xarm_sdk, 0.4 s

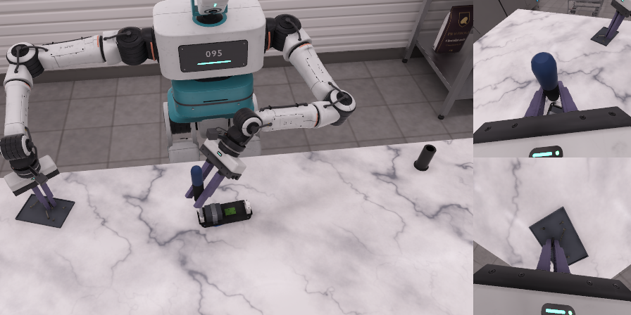R 363 -550 775, 0 0 -100, 51 -86 0, 7. L 506 -106 900, 35 -61 -71, -87 -49 0, 31. Base. Camera 1164 -101 1821, -65 11 -76, 16 99 0
right.set_servo_cartesian([363.3, -550.4, 775.1, -179.8, 0.1, 30.4])
right.set_gripper_position(47)
left.set_servo_cartesian([506.0, -105.8, 899.8, -179.9, -44.8, -60.7])
left.set_gripper_position(203)
base.move(0.0, 0.0, 0.0)

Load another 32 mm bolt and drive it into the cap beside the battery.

right.set_servo_cartesian([363.5, -550.4, 774.1, -179.8, 0.1, 30.4])
right.set_gripper_position(0)
left.set_servo_cartesian([506.4, -106.0, 896.0, -180.0, -44.9, -60.6])
left.set_gripper_position(0)
base.move(-0.1, 0.0, 0.0)
